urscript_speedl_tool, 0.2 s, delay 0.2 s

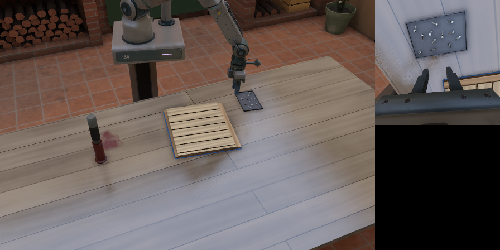R 227 1022 1408, -1 100 1, 12 1 -99, 37. Base. Camera 1097, 0 66 75, 100 0 0

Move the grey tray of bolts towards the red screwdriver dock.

speedl(in_tool([0.056, 0.002, -0.015, -0.03, 0.04, 1.07]), a=5)
rq_move(83)
set_base([0.000, 0.000, 0.00])
